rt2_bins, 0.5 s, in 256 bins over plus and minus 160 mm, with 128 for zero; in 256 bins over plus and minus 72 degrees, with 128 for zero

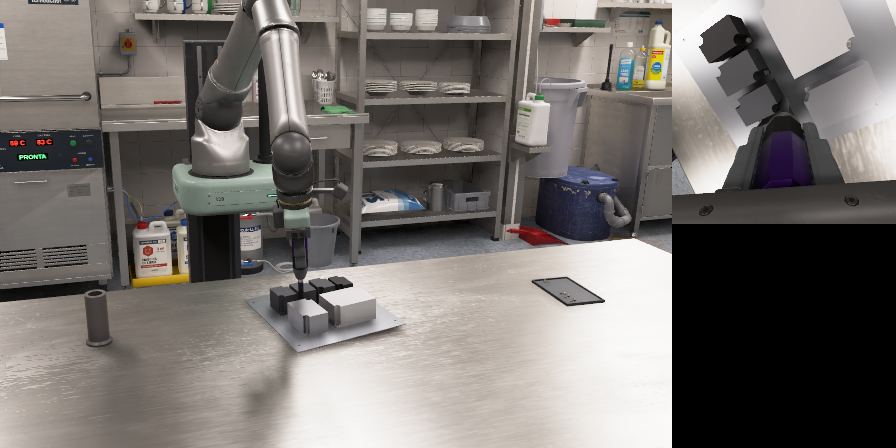R 511 74 138, -18 13 -97, 95 -24 -21, 31. Base. Camera 1755 -285 595, -90 31 -29, 32 95 2

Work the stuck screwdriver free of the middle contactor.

0 130 132 128 123 130 130 252 128 128 128
